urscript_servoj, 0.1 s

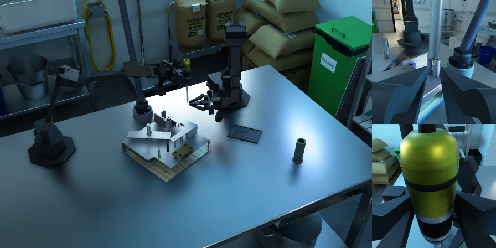R joints 70 23 65 49 34 127, 195 163 328, -11 94 -33, 99 12 0, 34. L joints 26 4 139 85 84 37, 204 175 156, -44 -89 -13, -89 45 -1, 13. Camera 1635 -504 1308, -71 32 -63, 42 91 -1
servoj([1.2269, 0.3952, 1.1280, 0.8468, 0.5987, 2.2212]) # right
rq_move(123) # right
servoj([0.4532, 0.0710, 2.4268, 1.4823, 1.4712, 0.6373]) # left
rq_move(205) # left

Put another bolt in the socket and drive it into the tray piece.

rq_move(142) # right
servoj([0.4533, 0.0706, 2.4270, 1.4842, 1.4698, 0.6368]) # left
